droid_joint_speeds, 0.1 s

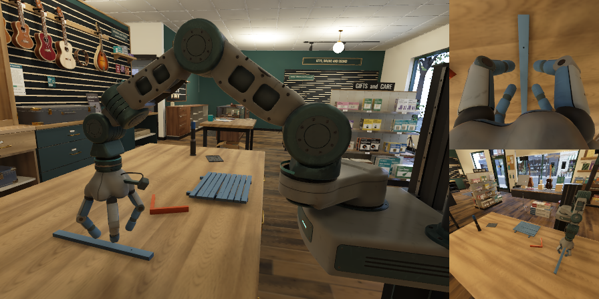R joints -41 44 48 84 0 48 -41, 640 86 63, 0 0 -100, 79 61 0, 56, tips 0 -37 157, 38 0 157, 0 37 157, -38 0 157. Torso joints 590. Base. Camera 277 583 398, 16 -96 -21, -99 -17 4

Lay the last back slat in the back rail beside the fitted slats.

[0.10, -0.12, 0.27, -0.17, 0.00, -0.10, 0.02, 0.65, 0.000, 0.000, 0.000, 0.000, 0.000, 0.000, 0.000, 0.000, 0.000, 0.000, 0.000, 0.000, 0.000, 0.000, 0.000, 0.00]
